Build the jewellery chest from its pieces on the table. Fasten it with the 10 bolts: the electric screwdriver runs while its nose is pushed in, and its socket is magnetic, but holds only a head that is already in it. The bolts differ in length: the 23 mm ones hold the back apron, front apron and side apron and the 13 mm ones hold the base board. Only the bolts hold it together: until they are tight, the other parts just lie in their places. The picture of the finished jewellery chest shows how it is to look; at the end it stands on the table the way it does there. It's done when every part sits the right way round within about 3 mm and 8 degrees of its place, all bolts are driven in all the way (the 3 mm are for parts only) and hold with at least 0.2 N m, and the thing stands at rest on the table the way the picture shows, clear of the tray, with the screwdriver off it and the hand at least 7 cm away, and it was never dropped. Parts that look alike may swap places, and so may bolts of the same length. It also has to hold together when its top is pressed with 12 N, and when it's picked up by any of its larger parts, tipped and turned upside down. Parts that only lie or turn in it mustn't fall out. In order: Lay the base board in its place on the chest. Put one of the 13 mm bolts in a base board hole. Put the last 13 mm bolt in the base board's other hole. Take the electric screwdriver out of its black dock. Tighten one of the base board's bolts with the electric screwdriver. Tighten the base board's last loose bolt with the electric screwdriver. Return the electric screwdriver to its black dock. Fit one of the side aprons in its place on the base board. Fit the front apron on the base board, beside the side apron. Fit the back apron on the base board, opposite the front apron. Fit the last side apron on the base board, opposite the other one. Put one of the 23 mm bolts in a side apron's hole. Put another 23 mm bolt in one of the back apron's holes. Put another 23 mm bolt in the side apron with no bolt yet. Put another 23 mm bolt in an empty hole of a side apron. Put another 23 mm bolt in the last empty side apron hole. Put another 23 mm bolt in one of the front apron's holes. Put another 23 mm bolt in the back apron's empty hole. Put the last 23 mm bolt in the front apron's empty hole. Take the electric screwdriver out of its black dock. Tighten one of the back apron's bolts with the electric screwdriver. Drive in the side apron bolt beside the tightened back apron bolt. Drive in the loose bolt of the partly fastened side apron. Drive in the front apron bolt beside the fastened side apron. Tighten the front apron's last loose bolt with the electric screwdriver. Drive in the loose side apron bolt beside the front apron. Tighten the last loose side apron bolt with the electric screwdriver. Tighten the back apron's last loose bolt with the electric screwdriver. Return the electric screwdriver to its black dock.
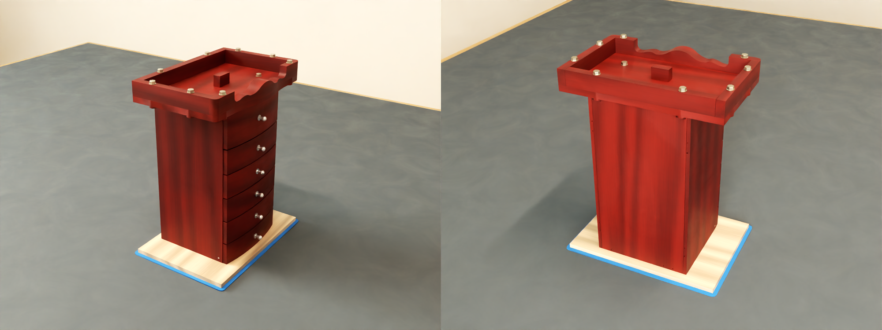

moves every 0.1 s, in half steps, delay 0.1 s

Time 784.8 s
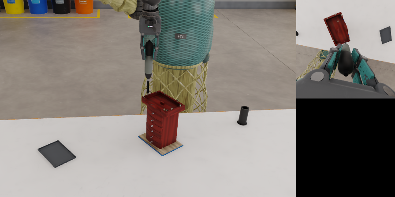C529 R504616550500600499400500495030e401551611

hold
R502500502
hold
hold
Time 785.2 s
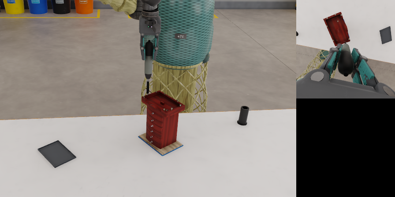C529 R504616550500600499400500495030e401551611

hold
hold
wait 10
R500498500
R502494500
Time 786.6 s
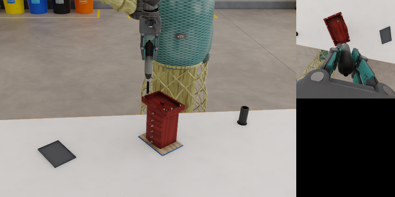C529 R504616550499600499400499495030e401551611

hold
hold
hold
R502498500
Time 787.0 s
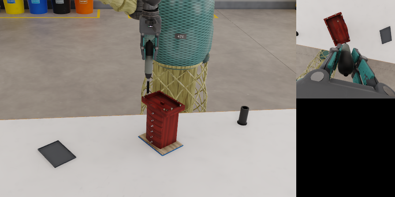C529 R504616550500600500400500495030e401551611

hold
hold
R500500502
hold
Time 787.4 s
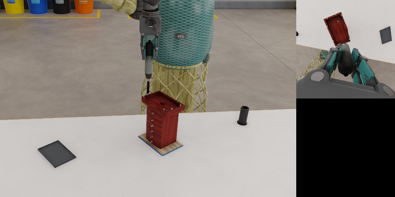C529 R504616549500600499400500495030e401551611

hold
R502500500
hold
hold
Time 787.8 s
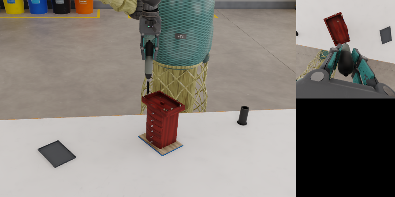C529 R504616550500600499400500495030e401551611

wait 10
R500498500
R502494500
hold
R500494502
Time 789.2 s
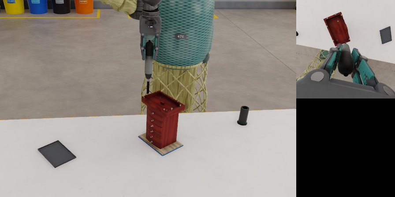C529 R504616550500600500400500495030e401551611

hold
R500498500
R500500500
R502500500
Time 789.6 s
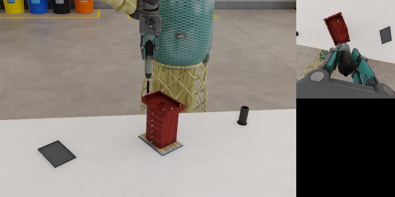C529 R504616550500600499400500495030e401551611

R502500502
hold
hold
hold
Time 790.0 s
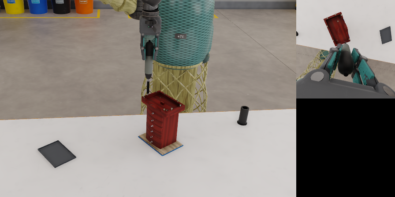C529 R504616550500600499400500495030e401551611

hold
hold
hold
hold
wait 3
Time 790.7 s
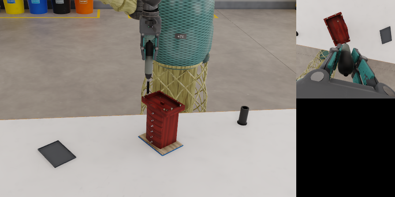C529 R504616550500600499400500495030e401551611

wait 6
R500492500
R500486500e498502500
R500482502
R502482502
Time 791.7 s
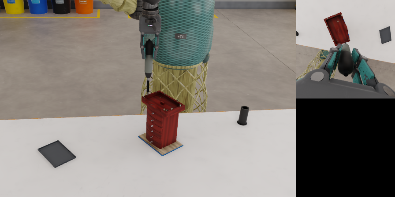C529 R504615550500600499400500495030e401551611

R502480500
R502482500
hold
R500496502
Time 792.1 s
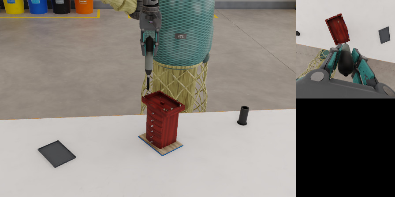C529 R504611550500600499400500495030e401550611

hold
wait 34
R502498500
R502502498
R503508495
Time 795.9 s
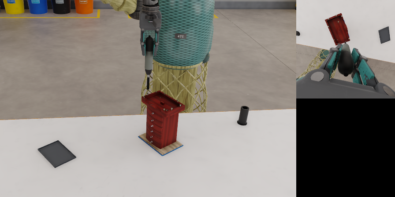C529 R504612550500600499400500495030e401549612

R503512493
R503510493
R504504497
hold
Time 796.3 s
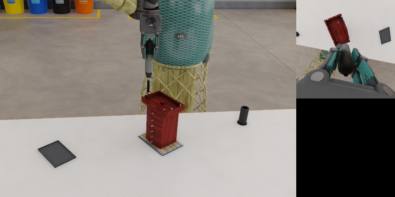C529 R505614548500600500400500495030e402550610

hold
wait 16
R500498500
R501502504
R499504506
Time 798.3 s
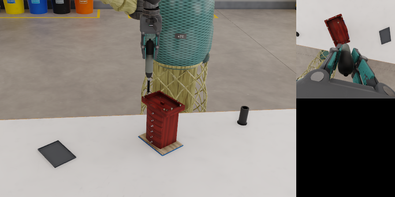C529 R505614548500600499400500495030e402550610

R497504509
R497502507
R501500504
R502500502
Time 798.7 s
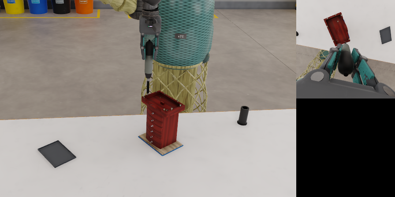C529 R504616550500600499400500495030e401551611

Re498508498
R500500502
hold
R500500500
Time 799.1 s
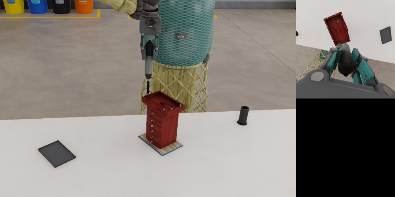C529 R504616550500600499400500495030e401552611

hold
hold
hold
hold
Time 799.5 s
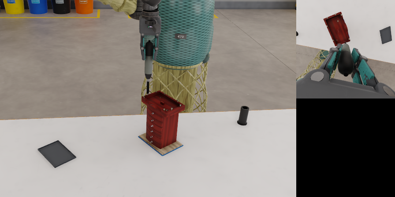C529 R504616550500600499400500495030e401552611

hold
hold
hold
hold
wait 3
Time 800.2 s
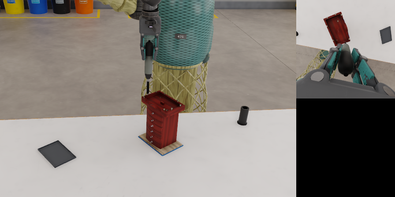C529 R504616550500600499400500495030e401552611

hold
hold
hold
R502498500
R502494500
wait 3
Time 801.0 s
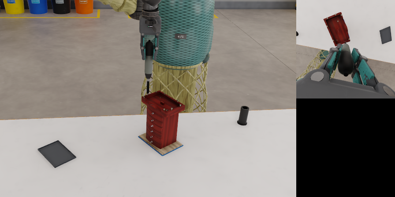C529 R504616550500600499400500495030e401552611

hold
R500500502
hold
R502500500
R502500500
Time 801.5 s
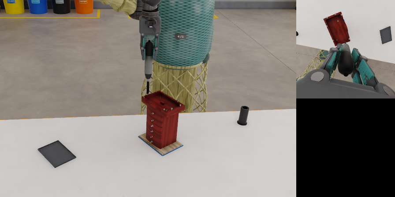C529 R504616550500600499400500495030e401552611

hold
hold
hold
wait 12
R500496500
